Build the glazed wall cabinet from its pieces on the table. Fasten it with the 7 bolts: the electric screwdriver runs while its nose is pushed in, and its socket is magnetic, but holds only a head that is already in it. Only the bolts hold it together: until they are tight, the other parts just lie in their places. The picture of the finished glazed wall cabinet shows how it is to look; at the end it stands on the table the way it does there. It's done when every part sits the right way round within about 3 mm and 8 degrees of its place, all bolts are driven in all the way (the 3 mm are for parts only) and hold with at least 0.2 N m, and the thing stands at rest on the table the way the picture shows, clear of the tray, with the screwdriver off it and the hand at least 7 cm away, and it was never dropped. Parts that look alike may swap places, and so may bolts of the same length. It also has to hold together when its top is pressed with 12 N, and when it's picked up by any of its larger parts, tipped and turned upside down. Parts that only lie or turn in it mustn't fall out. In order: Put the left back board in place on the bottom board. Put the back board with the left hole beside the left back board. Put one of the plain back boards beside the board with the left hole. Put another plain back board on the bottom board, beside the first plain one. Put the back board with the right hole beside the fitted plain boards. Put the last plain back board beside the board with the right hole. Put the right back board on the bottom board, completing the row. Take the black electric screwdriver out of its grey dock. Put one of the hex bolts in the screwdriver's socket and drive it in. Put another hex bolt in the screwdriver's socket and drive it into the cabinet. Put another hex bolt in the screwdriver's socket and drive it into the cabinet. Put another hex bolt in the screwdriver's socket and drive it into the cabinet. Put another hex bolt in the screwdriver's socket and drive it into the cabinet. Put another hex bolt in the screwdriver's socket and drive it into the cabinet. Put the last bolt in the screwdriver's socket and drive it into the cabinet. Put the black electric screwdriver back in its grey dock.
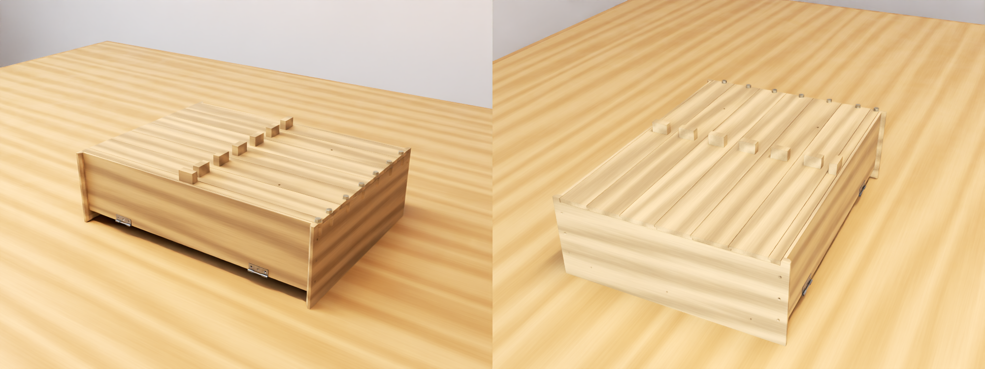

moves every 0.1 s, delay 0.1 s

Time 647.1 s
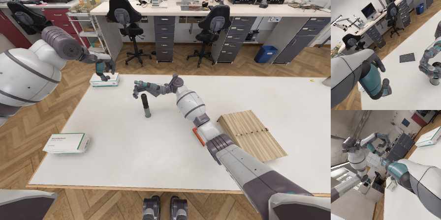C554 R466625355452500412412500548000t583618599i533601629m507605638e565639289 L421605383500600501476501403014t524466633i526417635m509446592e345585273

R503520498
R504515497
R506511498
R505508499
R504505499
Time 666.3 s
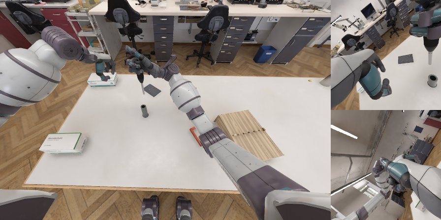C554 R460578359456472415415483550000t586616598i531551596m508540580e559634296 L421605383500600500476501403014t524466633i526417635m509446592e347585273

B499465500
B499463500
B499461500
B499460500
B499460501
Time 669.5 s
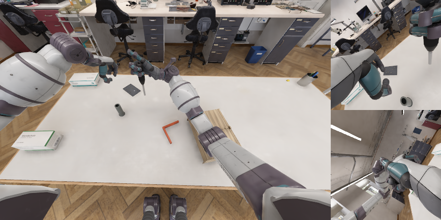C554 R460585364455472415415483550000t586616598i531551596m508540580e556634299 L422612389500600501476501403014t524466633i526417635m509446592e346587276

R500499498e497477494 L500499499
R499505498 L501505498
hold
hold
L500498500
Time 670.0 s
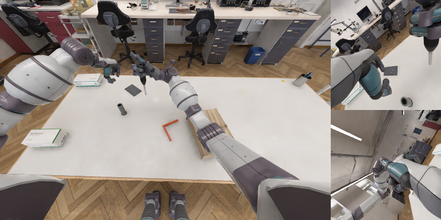C554 R460591369456472415415483550000t586617598i531551596m508540580e555634302 L422617394500600500476500403014t524466633i526417635m509446592e347589279

hold
hold
hold
hold
hold
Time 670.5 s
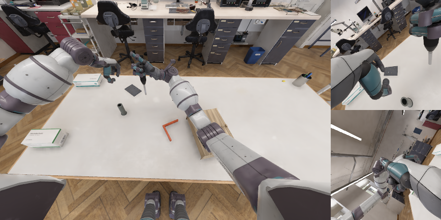C554 R460590369456472415415483550000t586616598i531551596m508540580e555634302 L422617394500600500476500403014t524466633i526417635m509446592e347589279

R500499500
hold
hold
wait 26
R502500499 L500501501500499500500t499497500i500502500
R507500499501502500500 L499505503500497500500t500495500i501505500
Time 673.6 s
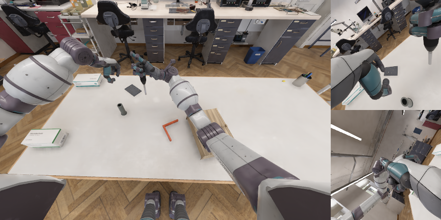C554 R461590369456472415415483550000t586616598i531551596m508540580e555634302 L422617394500600501476501403013t524465633i526418635m509446592e347589279

R516502498501504500500 L499511506500495499500
R527503496501506499500 L499519511500491498500i500505500
R537505494500508499500 L499526515501488498500i500504500
R546506492500511499500e540515469 L498533519501484498500t500499500
R552508489501512499500 L498537522501482498500t500498500
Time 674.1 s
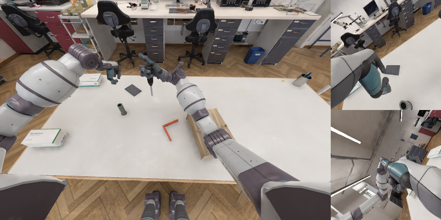C554 R474593367446472421421484560000t586617598i531551596m508540580e568640293 L421627400503600501493501400005t524461633i527425635m509446592e351595281

R556506488501512500500 L498538524501480498500t500501500i500501500
R557509487500512500500 L498541524501480498500t500498499i501503499m500500498
R557509489500512500500e542512459 L498541525502480498500t500496498i501505498m500501496
R557507490501513499500 L498540525502480498500t500495498i501505498
R556507489501512499500 L498541525502480498500t500499501i500498501m500500502
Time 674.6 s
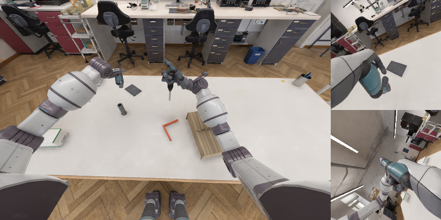C554 R502597362429474435437484576000t586616598i531551596m508540580e589646273 L420647413508600504526501404000t524457632i528430634m509447589e363608286

R555507488500512500500 L498540525501480498500i499496502m500500503
R554506488500512500500 L497539525502480498500m500499504e530520515
R551507489500511500500 L496539524502480498500
R543506492501509499500 L495539524502480499500m500499501
R532506495501507499500 L496539525501480498500
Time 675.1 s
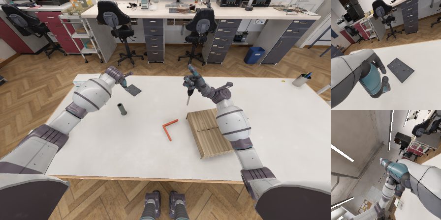C554 R527601357417474451453485587000t586617598i531551596m508540580e602648253 L418667425511599508557500418001t524458633i527426636m509446593e378618293

R520505497500504500500 L498539526501480498500
R510505498500502500500 L499539524501482499500
R503503499 L499538519502485499500e533507517
L498533514502488500500
L498526509501492500500
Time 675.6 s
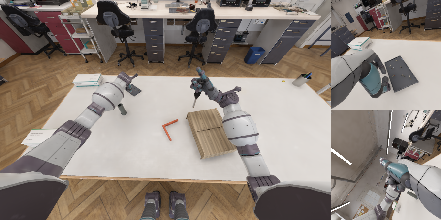C554 R533603357415474455457485589000t586616598i531551596m508540580e604649248 L418685436512599512578498437002t524458633i527426636m509446593e395623302

L500520505501495500500
L500514502
L500508500
hold
L500501500
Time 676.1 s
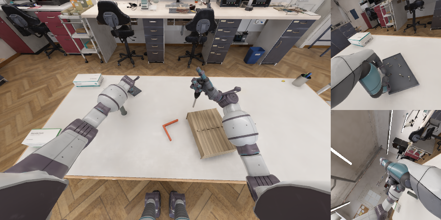C554 R533603357415474454457485589000t586617598i531551596m508540580e604649248 L418692437512598513580498440002t524458633i527426636m509446593e400624303

R500499500500500499500 L500500500
hold
hold
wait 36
L500500501
L501500503500499500500
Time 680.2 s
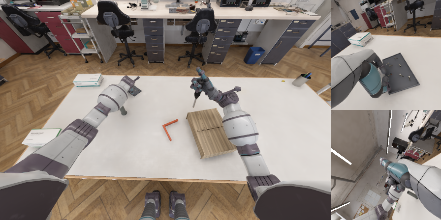C554 R533603357415474455457485589000t586617598i531551596m508540580e604649248 L418692438512598513580499440002t524458633i527426636m509446593e400624303

L503500506
L503502506499499500500
L503504505
L501506503
L500506501
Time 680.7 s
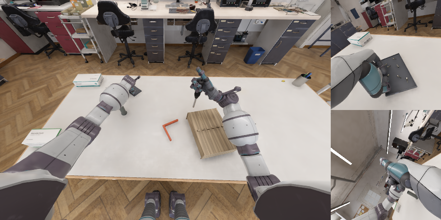C554 R533603357415474455457485589000t586617598i531551596m508540580e604649248 L419694440511599512581498441002t524458633i527426636m509446593e404623306

L499505500
L500505499
L501503500
L501502500
hold
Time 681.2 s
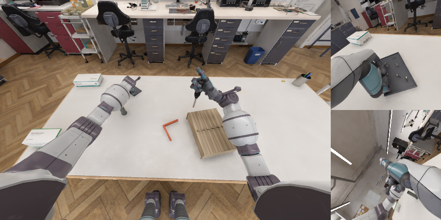C554 R533603357415474455457485589000t586616598i531551596m508540580e604649249 L419695440511599513581498441001t524457633i527426635m509446593e404624306

hold
hold
Lt500501500
hold
hold
L500502501
Lt500499500i500501500
Lt500495500i501505500
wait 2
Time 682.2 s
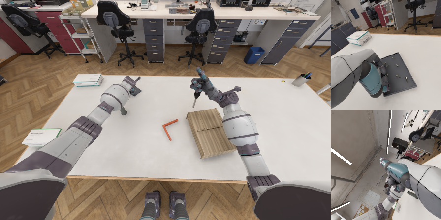C554 R533603357415474455457485589000t586617598i531551596m508540580e604649249 L419696441511599513581498441000t524454633i528430635m509446593e405624306

Lt500497501i500504501
Li500504501
Lt500497501
Lt500499500i500501500
Lt500499499i500502499m500500499
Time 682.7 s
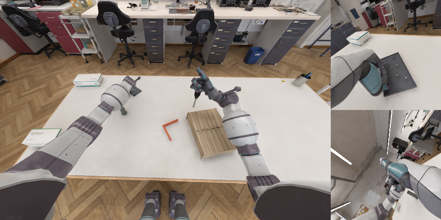C554 R533603357415474455457485589000t586617598i531551596m508540580e604649249 L419695441511599513581498441000t524451633i528434636m509446593e405624307

Lt501496498i501505498m500501496
hold
Lm500500496
Lm500500496
Lm500500496
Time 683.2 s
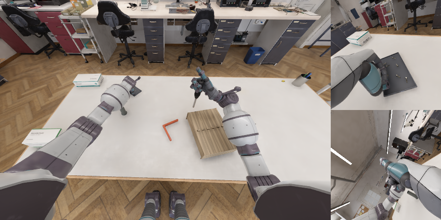C554 R533603357415474455457485589000t586617598i531551596m508540580e604649249 L419695441511599513581498441000t524451633i528435635m509446588e405624306

Lm500500496
Lm500500496
Lm500500496
Lm500500496
hold
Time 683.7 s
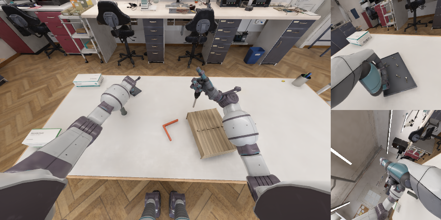C554 R533603357415474455457485589000t586617598i531551596m508540580e604649249 L419695441511599513581498441000t524451633i528435635m509446581e405624306

Lm500499498
Lm500498498
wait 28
L501501500
L500499500
L500496500
L499491500
